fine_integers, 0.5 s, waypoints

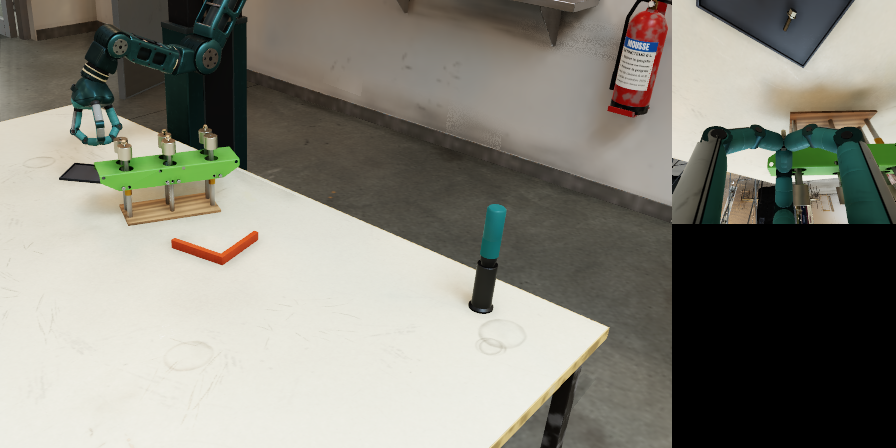R 119 -530 878, 43 -19 -89, 77 59 25, 4, tips 0 -10 135, 8 5 135, -9 5 135. Base. Camera 1596 -1465 1572, -56 69 -46, 76 65 5
11868,-52959,87754,12434,23507,495,378,0,-1012,13471,846,488,13462,-925,534,13507,0,0,0

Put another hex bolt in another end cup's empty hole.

20588,-55018,94800,9762,19855,924,0,0,-387,13039,-88,27,12742,103,-53,12680,-5,1,-2
